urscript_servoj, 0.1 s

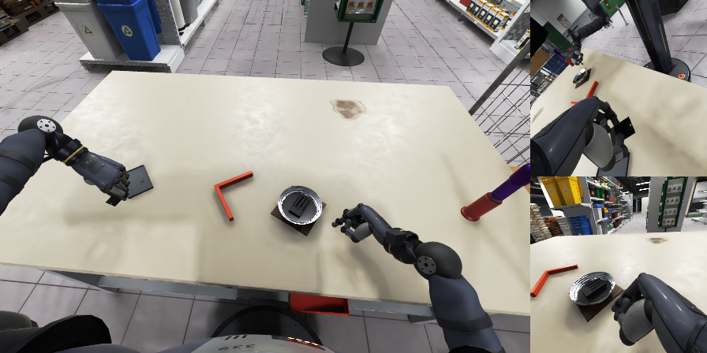R joints -23 26 3 130 50 -51 25, 393 -168 811, 11 68 -73, 99 -7 8, 0, tips 21 44 80, 17 47 124, 6 43 74, -10 40 66, -22 39 59. L joints 29 61 -24 76 100 -102 -103, 432 440 824, 0 0 -100, 28 96 0, 6, tips 18 -31 106, 18 -60 108, 7 -44 67, -10 -41 60, -21 -41 54. Torso joints 656. Base. Camera 124 5 1360, 60 4 -80, 7 -100 0
servoj([-0.4100, 0.4552, 0.0598, 2.2640, 0.8770, -0.8822, 0.4436]) # right
rq_move(255) # right
set_thumb([0.021, 0.044, 0.080]) # right
set_index([0.017, 0.047, 0.124]) # right
set_middle([0.006, 0.043, 0.074]) # right
set_ring([-0.010, 0.040, 0.066]) # right
set_little([-0.022, 0.039, 0.059]) # right
servoj([0.5051, 1.0692, -0.4197, 1.3258, 1.7395, -1.7742, -1.8047]) # left
rq_move(240) # left
set_thumb([0.018, -0.031, 0.106]) # left
set_index([0.018, -0.060, 0.108]) # left
set_middle([0.007, -0.044, 0.067]) # left
set_ring([-0.010, -0.041, 0.060]) # left
set_little([-0.021, -0.041, 0.054]) # left
set_torso([0.656])
set_base([0.000, 0.000, 0.0000])

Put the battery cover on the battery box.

servoj([-0.4091, 0.4556, 0.0610, 2.2666, 0.8764, -0.8849, 0.4464]) # right
set_index([0.017, 0.048, 0.125]) # right
servoj([0.5282, 1.0355, -0.4585, 1.4524, 1.7545, -1.7360, -1.6593]) # left
rq_move(248) # left
set_thumb([0.017, -0.033, 0.105]) # left
set_index([0.019, -0.057, 0.106]) # left
set_torso([0.655])
